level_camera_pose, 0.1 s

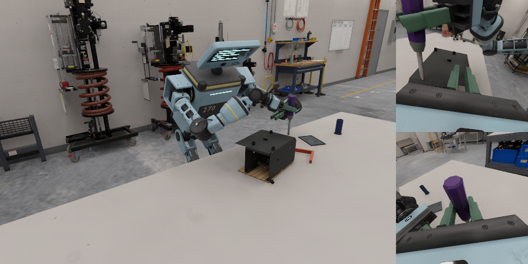R 457 330 1171, 93 37 -4, -4 0 -100, 28. L 399 398 1262, -73 14 -67, -68 0 73, 14. Base. Camera 624, -1 35 94, 100 4 0
R614582543593537496496500400028 L600600565427514433432500573014 B500500500

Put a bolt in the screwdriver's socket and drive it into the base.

R614583543593538496496500400000 L600600565427514433432499573014
